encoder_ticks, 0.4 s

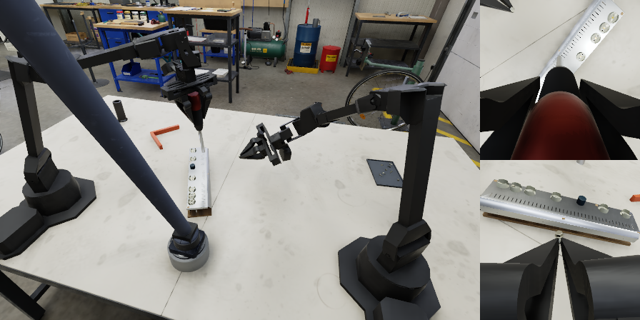R joints 39 18 109 74 58 45, 303 -62 108, -30 81 -51, 84 47 26, 2. L joints 63 17 63 1 96 119, 263 65 251, 2 -7 -100, -83 56 -6, 34. Camera -310 -211 571, 77 20 -60, 26 -97 1
2489,2257,3289,2889,2710,2557,2,2763,2238,2760,2060,3145,3403,34

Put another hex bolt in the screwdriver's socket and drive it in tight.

2575,2337,3203,3000,2708,2698,0,2763,2238,2760,2060,3145,3403,24
